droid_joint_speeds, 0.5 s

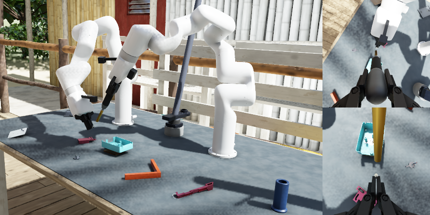R joints 111 -19 -97 141 23 38 -105, 437 -144 107, -10 53 -84, 98 18 -1, 2. L joints 139 35 -118 125 62 69 -65, 415 -2 288, 8 -49 -87, -89 -42 16, 35. Camera 1287 1017 518, -74 -64 -22, -66 75 4

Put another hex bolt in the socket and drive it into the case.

[0.10, -0.05, -0.07, -0.02, -0.02, -0.03, 0.02, 1.00, 0.00, 0.00, 0.00, 0.00, 0.00, 0.00, 0.00, 1.00]
